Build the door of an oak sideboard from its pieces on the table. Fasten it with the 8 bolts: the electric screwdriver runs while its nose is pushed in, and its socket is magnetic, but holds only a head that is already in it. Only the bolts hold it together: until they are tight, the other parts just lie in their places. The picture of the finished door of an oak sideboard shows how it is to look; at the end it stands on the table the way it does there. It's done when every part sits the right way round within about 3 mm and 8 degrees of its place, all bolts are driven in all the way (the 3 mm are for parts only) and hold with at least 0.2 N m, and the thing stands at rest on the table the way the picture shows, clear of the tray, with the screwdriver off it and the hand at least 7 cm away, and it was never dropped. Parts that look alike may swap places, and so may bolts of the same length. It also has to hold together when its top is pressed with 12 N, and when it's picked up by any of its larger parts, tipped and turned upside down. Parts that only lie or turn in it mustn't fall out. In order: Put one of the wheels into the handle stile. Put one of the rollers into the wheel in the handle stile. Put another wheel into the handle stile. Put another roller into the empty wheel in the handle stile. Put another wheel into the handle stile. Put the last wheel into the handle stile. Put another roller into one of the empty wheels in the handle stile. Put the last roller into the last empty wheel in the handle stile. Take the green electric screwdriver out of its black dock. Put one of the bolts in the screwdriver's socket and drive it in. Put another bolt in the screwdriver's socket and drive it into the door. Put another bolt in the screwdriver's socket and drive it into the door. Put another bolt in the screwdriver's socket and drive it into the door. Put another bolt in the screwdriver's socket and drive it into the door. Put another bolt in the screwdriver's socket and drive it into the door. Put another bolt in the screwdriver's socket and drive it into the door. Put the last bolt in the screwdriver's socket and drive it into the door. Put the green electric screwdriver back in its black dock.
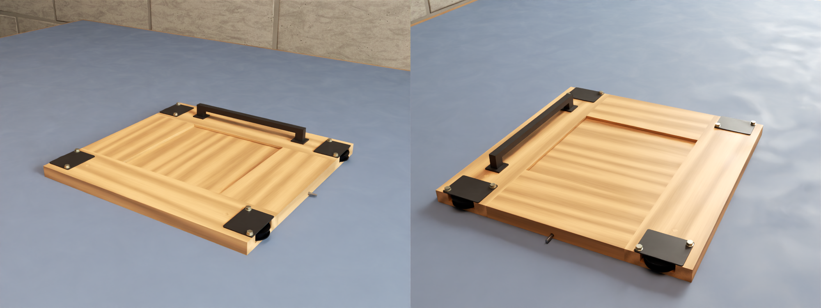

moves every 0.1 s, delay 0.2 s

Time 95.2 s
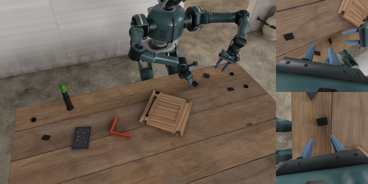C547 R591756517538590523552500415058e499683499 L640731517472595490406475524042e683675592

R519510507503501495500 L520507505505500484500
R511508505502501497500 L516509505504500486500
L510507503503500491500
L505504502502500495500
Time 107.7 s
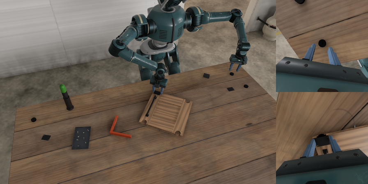C547 R534767498499600502593501464045e470680505 L686763553503600500403503522042e685688624

hold
hold
R502504500
R503504499
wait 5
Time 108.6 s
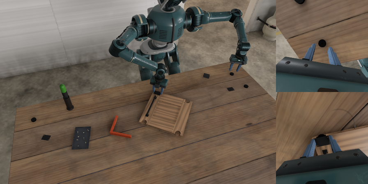C547 R535768498499600502593502464045e470680505 L686763553503600500403503522042e685688624

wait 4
R502501499500499499514
R502501499500499499511
hold
R502502500499500500500
hold
hold
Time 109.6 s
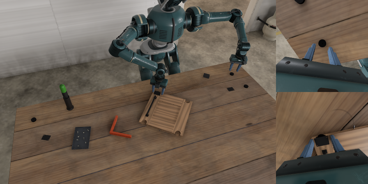C547 R535768498500600502593501464056e470680505 L686763553503600500403503522042e685688624

R500500500
R500495500
R500488500e498491502
R499480500
